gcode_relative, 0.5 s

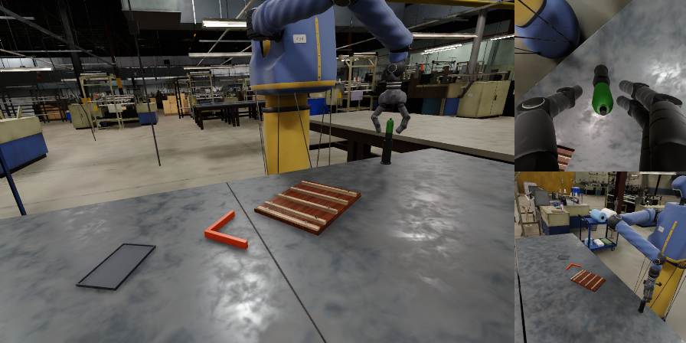R 497 240 169, 2 -2 -100, 63 77 0, 61, tips 0 -43 177, 15 41 178, -15 41 178. Base. Camera 1408 -690 374, -91 27 -31, 30 95 -6

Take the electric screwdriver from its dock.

G91 G1 X0.1 Y-0.5 Z0.5 A-0.3 B-0.3 C0.4 S61.5
